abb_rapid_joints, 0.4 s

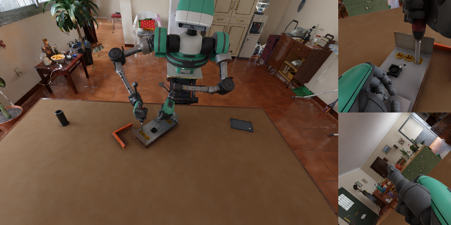R joints 47 71 -68 104 87 32 68, 577 -225 969, 48 87 7, 86 -49 13, 0, tips 65 95 80, 21 36 68, 5 32 58, -11 29 52, -27 35 66. L joints 61 9 -82 97 17 -67 100, 453 -192 825, 0 -50 -87, -100 -1 1, 1, tips 17 -35 106, 18 -59 108, 7 -43 74, -10 -40 66, -21 -39 60. Torso joints 230. Base. Camera 1157 -175 1515, -74 5 -68, 1 100 7
T_ROB_R: MoveAbsJ [46.9,71.5,-68.3,104.3,87.1,32.2,68.1], vmax, fine, tool0;
T_ROB_R: g_MoveTo 0.0;
T_ROB_R: Set_thumb [65.2,94.7,79.7];
T_ROB_R: Set_index [21.4,35.5,67.5];
T_ROB_R: Set_middle [5.5,31.7,57.6];
T_ROB_R: Set_ring [-11.2,29.1,52.2];
T_ROB_R: Set_little [-27.2,34.7,66.4];
T_ROB_L: MoveAbsJ [61.1,9.4,-81.7,97.1,16.9,-66.7,100.0], vmax, fine, tool0;
T_ROB_L: g_MoveTo 1.5;
T_ROB_L: Set_thumb [17.5,-34.9,106.4];
T_ROB_L: Set_index [18.3,-59.3,108.2];
T_ROB_L: Set_middle [6.5,-43.5,73.9];
T_ROB_L: Set_ring [-10.2,-40.5,65.8];
T_ROB_L: Set_little [-21.3,-39.1,59.7];
Set_torso [230.1];
Set_base [0.0,0.0,0.0];

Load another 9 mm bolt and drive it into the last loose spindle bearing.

T_ROB_R: MoveAbsJ [46.6,70.9,-68.7,103.5,86.1,33.0,69.4], vmax, fine, tool0;
T_ROB_R: Set_thumb [64.0,95.3,79.7];
T_ROB_R: Set_index [21.6,37.3,63.9];
T_ROB_R: Set_middle [5.2,34.9,56.8];
T_ROB_R: Set_ring [-11.9,31.0,49.8];
T_ROB_R: Set_little [-27.0,36.4,63.1];
T_ROB_L: MoveAbsJ [61.1,9.3,-81.7,96.9,17.0,-66.6,100.0], vmax, fine, tool0;
T_ROB_L: g_MoveTo 1.1;
T_ROB_L: Set_thumb [17.5,-35.6,106.7];
T_ROB_L: Set_index [18.2,-59.4,108.2];
T_ROB_L: Set_middle [6.5,-43.5,74.0];
T_ROB_L: Set_ring [-10.2,-40.6,65.1];
T_ROB_L: Set_little [-21.1,-39.1,59.8];
Set_base [-0.1,-0.1,0.0];
